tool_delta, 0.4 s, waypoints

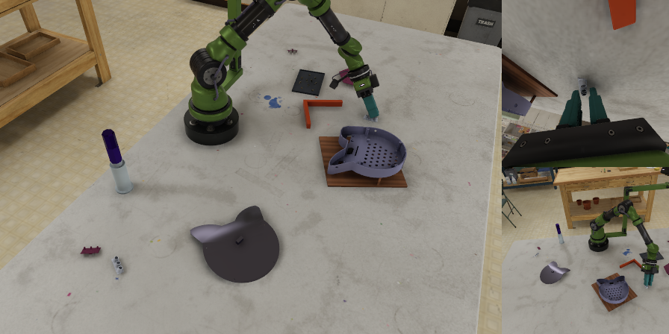R 410 787 1056, 43 80 -41, 26 33 91, 18. Camera 811, 1 70 71, 100 -1 0

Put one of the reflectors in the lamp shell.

R501499502499501500500
